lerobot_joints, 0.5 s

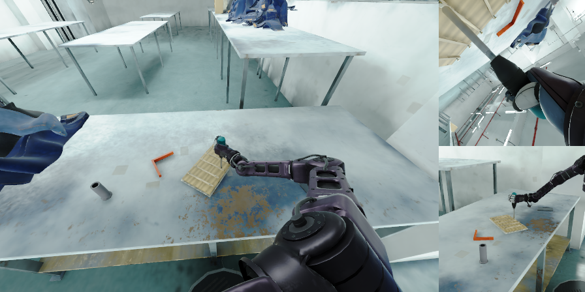R joints 27 64 -62 93 -69 -38 44, 564 -360 194, 82 -57 3, 57 82 -7, 0, tips 14 38 101, 17 44 103, 4 39 101, -10 43 102, -22 50 91. Torso joints 728. Base. Head -34 44. Camera 119 -49 693, 59 -40 -70, -56 -83 0
{"j1.pos": 27.5, "j2.pos": 63.5, "j3.pos": -62.0, "j4.pos": 93.1, "j5.pos": -69.0, "j6.pos": -37.5, "j7.pos": 43.6, "grip.pos": 0, "thumb_x.pos": 14.4, "thumb_y.pos": 38.0, "thumb_z.pos": 100.8, "index_x.pos": 17.4, "index_y.pos": 44.0, "index_z.pos": 103.2, "middle_x.pos": 4.4, "middle_y.pos": 39.0, "middle_z.pos": 101.5, "ring_x.pos": -10.2, "ring_y.pos": 42.9, "ring_z.pos": 102.5, "little_x.pos": -22.5, "little_y.pos": 49.9, "little_z.pos": 91.4, "t1.pos": 728.2, "forward.pos": 0.0, "left.pos": 0.0, "turn_left.pos": 0.0, "pan.pos": -34.0, "tilt.pos": 44.5}

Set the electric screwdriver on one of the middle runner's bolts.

{"j1.pos": 27.3, "j2.pos": 63.0, "j3.pos": -62.0, "j4.pos": 92.1, "j5.pos": -69.9, "j6.pos": -37.4, "j7.pos": 44.4, "grip.pos": 0, "thumb_x.pos": 17.6, "thumb_y.pos": 55.6, "thumb_z.pos": 92.2, "index_x.pos": 16.6, "index_y.pos": 26.6, "index_z.pos": 93.6, "middle_x.pos": 4.4, "middle_y.pos": 38.2, "middle_z.pos": 100.9, "ring_x.pos": -10.2, "ring_y.pos": 43.7, "ring_z.pos": 102.5, "little_x.pos": -22.0, "little_y.pos": 48.5, "little_z.pos": 91.2, "t1.pos": 728.3, "forward.pos": 0.0, "left.pos": -0.1, "turn_left.pos": 0.0, "pan.pos": -34.0, "tilt.pos": 44.5}
